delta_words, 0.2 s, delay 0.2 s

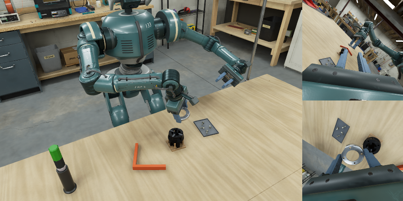R 103 570 743, 24 93 28, -43 37 -82, 67. L 304 521 901, -68 0 -74, -64 -50 59, 30. Base. Camera 721, -3 56 83, 100 5 0

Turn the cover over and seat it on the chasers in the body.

R left 26 down 18 near 33 tipnear 17 ccw 13 tipleft 12 close 17 L right 0 tipaway 0
